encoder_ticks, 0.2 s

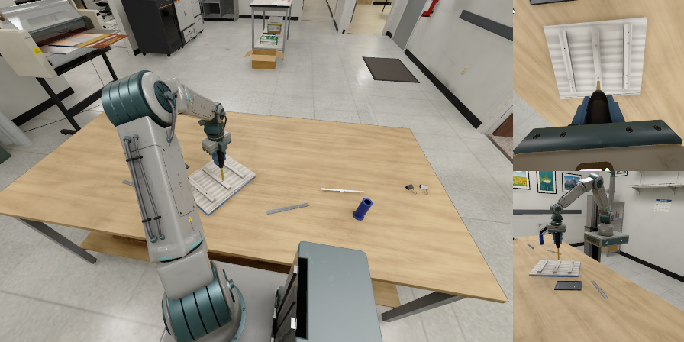R joints 55 40 -29 95 24 52 118, 201 -526 182, 1 1 -100, -52 -86 -1, 29. Torso joints 535. Base. Head -80 47. Camera -63 71 786, 12 -67 -73, -98 -17 0
2673,2502,1717,3125,2317,2636,3388,29,535,0,0,2048,1138,2580

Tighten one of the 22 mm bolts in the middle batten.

2673,2507,1720,3122,2322,2633,3389,19,535,0,0,2048,1139,2580
